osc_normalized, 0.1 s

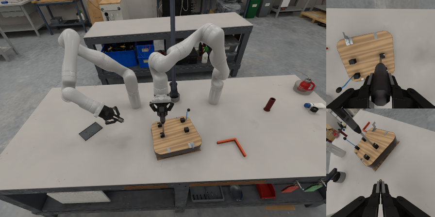R 388 -367 196, 0 71 -71, 74 -48 -48, 2. L 426 -98 281, 2 -1 -100, 0 -100 1, 30. Camera 1043 -77 929, -71 -2 -71, 2 100 -5

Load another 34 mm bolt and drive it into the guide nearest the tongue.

[0.018, 0.044, -0.008, 0.042, -0.126, 0.120, 1.00, 0.000, 0.000, 0.000, 0.000, 0.000, 0.000, 0.54]
